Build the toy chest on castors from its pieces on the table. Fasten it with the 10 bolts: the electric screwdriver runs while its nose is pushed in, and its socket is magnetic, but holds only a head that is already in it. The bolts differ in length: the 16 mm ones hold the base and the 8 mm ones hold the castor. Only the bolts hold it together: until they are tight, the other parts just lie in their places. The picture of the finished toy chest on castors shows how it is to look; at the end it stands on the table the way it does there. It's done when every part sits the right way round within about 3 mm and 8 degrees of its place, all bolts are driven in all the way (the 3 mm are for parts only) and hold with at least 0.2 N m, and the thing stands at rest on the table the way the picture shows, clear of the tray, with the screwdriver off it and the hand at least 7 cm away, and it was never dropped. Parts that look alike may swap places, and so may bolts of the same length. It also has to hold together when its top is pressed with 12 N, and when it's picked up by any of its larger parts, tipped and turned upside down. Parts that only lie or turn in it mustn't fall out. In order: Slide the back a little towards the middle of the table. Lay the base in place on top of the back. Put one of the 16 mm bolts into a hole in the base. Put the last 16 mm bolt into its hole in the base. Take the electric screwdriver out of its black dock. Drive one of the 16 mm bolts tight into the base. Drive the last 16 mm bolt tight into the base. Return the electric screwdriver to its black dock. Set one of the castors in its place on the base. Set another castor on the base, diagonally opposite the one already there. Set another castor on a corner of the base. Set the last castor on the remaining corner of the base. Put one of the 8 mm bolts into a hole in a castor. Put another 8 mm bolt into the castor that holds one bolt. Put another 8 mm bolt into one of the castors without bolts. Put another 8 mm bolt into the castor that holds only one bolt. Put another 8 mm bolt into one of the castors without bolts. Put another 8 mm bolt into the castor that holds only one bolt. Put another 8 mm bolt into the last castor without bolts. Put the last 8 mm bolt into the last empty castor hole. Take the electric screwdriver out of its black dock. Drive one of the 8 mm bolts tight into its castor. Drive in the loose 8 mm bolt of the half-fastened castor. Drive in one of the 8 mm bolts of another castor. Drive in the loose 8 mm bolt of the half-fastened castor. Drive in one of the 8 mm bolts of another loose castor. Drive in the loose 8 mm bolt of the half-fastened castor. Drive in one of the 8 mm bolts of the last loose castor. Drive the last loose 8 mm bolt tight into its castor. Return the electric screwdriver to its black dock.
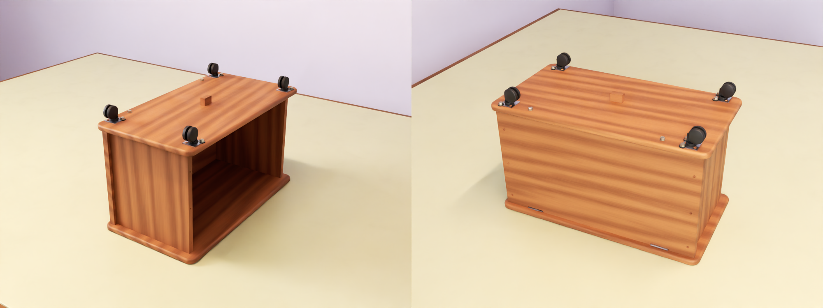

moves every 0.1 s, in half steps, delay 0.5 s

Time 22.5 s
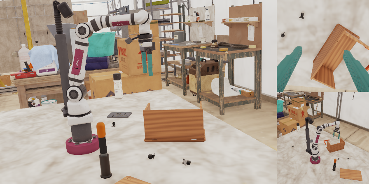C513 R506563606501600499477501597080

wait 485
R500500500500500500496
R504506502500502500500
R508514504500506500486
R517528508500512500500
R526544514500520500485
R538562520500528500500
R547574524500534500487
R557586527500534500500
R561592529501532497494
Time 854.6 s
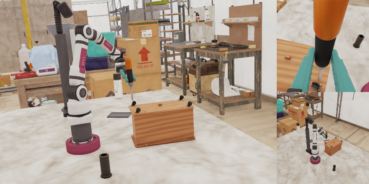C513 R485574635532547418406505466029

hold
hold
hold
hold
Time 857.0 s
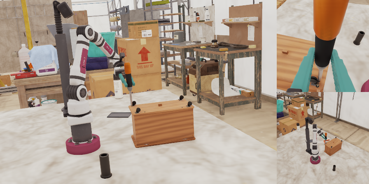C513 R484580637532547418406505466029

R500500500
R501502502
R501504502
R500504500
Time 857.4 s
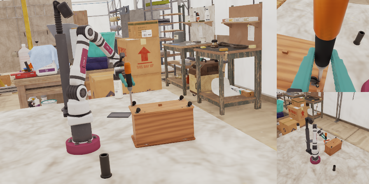C513 R484580637532547418406505466029

R500504500
R500504500
hold
R500504500
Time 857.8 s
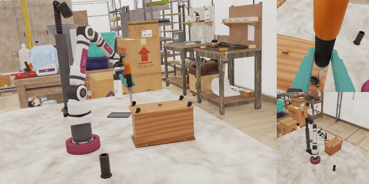C513 R484580637532547418406505466029

hold
hold
hold
R503500501
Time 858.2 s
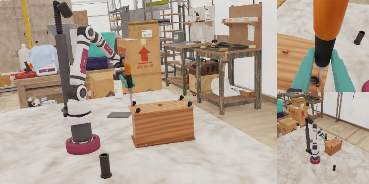C513 R484581637532546417406505466029

hold
hold
R500502500
hold
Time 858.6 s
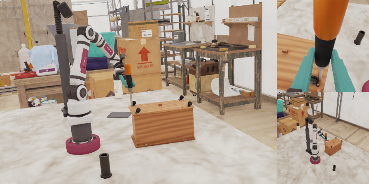C513 R484581637532546417406505466029

hold
hold
hold
hold
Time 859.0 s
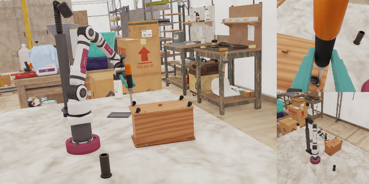C513 R484581637532547417406504466029

hold
hold
hold
hold
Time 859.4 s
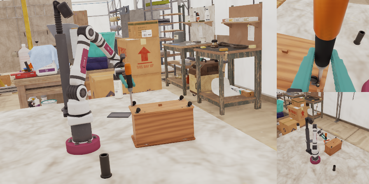C513 R484581637532547417406505466029

hold
hold
hold
R500504500
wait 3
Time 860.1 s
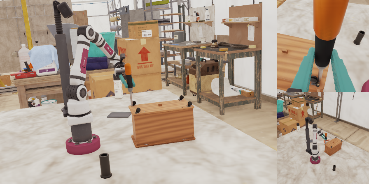C513 R484581637532547417406505466029

R500504500
hold
hold
hold
R500504500
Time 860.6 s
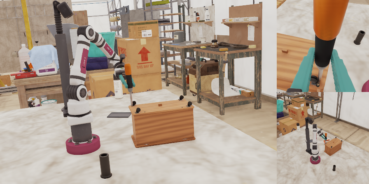C513 R484582637532546417406505466029

hold
hold
hold
R500504500
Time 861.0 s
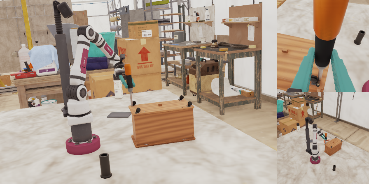C513 R484582637532546417406505466029

hold
hold
hold
hold
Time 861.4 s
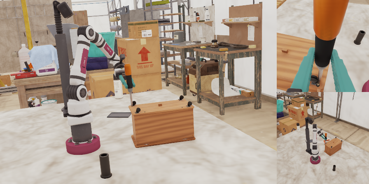C513 R484582637532546417406505466029

R500504500
hold
hold
R500504500
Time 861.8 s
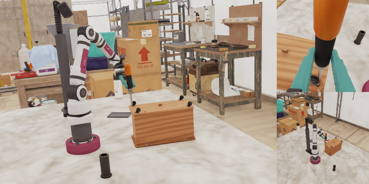C513 R484582637532546417406505466029

hold
hold
R502504499
hold
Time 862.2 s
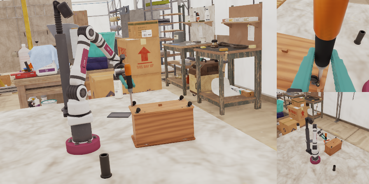C513 R484582637532546417406505466029

hold
R500504500
hold
hold
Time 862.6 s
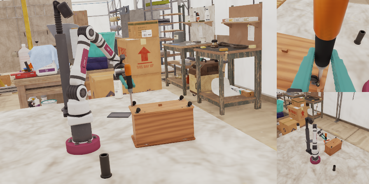C513 R484582637532546417406505466029

hold
hold
R500504500
hold
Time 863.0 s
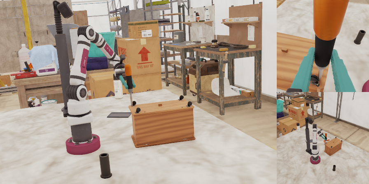C513 R484583637532547417406505466029

hold
hold
hold
hold
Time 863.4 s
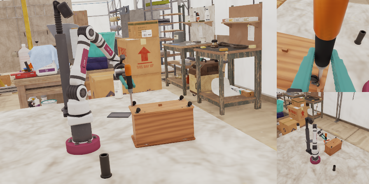C513 R484583637533546418406505466029

hold
hold
hold
hold
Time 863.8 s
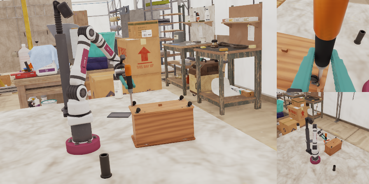C513 R484583637532546417406505466029

hold
hold
hold
hold
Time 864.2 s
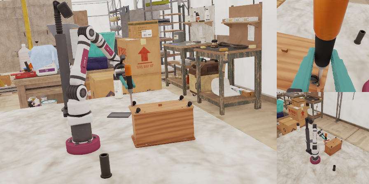C513 R484583637532546417406505466029

hold
hold
hold
hold
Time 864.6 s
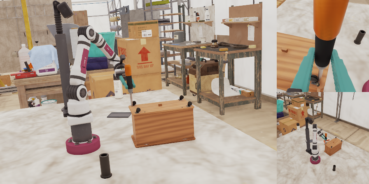C513 R484583637532546417406505466029

hold
hold
hold
hold
hold
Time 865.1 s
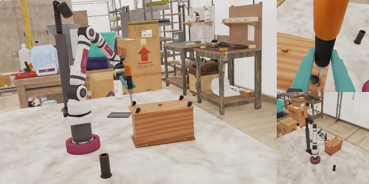C513 R484583637532546417406505466029

hold
hold
hold
hold
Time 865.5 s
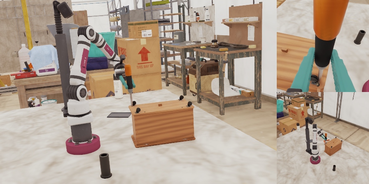C513 R484583637532546417406505466029

hold
hold
hold
hold
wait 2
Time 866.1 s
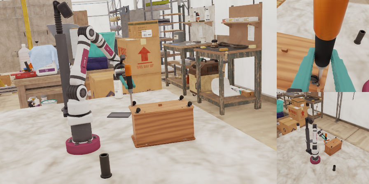C513 R484583637532546417406505466029

hold
hold
hold
hold
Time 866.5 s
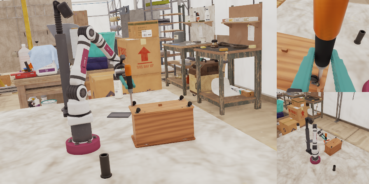C513 R484583637532546417406505466029

hold
hold
hold
hold
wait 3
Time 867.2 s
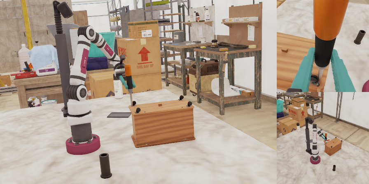C513 R484583637532546417406505466029

hold
hold
hold
hold
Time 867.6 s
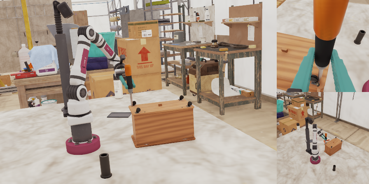C513 R484583637532546417406505466029

hold
hold
hold
hold
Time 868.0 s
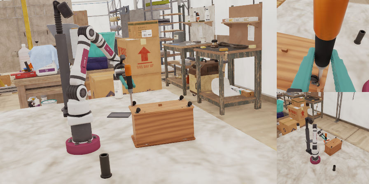C513 R484583637532546417406505466029

hold
hold
hold
hold
hold
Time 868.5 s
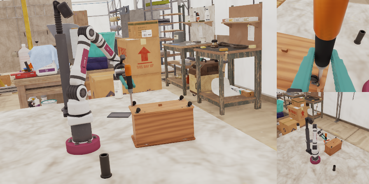C513 R484583637532546417406505466029

hold
hold
hold
hold
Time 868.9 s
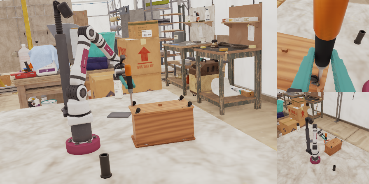C513 R484583637532546417406505466029

hold
R500502500
R500500500
R500492500
R500482500
R499482498
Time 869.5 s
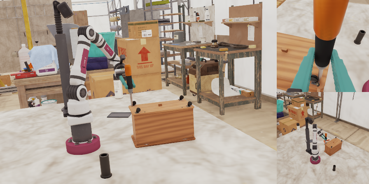C513 R484583637532546417406505466029

hold
R500496500
hold
hold
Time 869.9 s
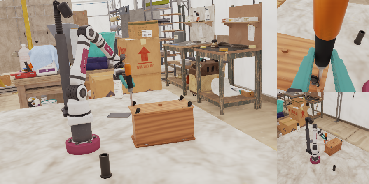C513 R484582637532546417406505466029

hold
hold
hold
hold
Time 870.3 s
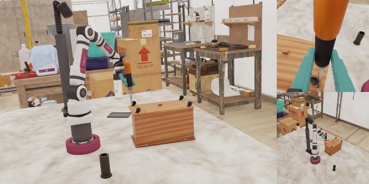C513 R484580637532547418406505466029

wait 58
R500496500
R498492501
R499486503
R498482504
R500482507497500499500
R501482512
R497486514497500499500
R497490514497500499500
R498494511497500499500
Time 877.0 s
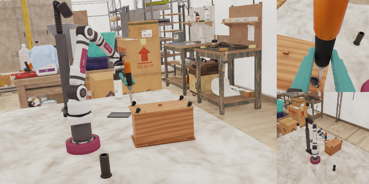C513 R484579637532547418406505466029

R499496506497500499500
R499496503
hold
hold
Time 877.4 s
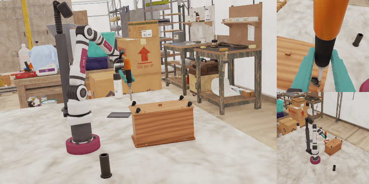C513 R483575639532546417406505466029

hold
hold
hold
hold
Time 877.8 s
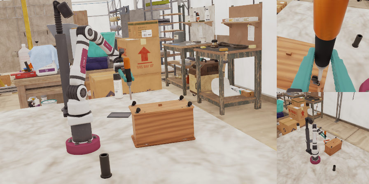C513 R483574640532544416406504466029

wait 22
R499502503
R501508504
R501514504
R499518506
R499518506
R498516504
R498512501
R500506500
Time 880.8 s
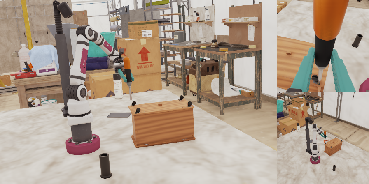C513 R483575641532544416406504466029

R500502500
hold
hold
hold
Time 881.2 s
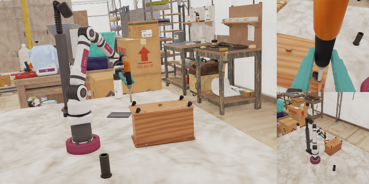C513 R483579642532544416406504466029

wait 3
R500500500
hold
R500502500
R500502500
R500502500
R500502500
hold
hold
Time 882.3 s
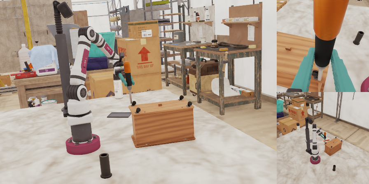C513 R483580642532544416406504466029

R498502501
hold
R497502499
hold
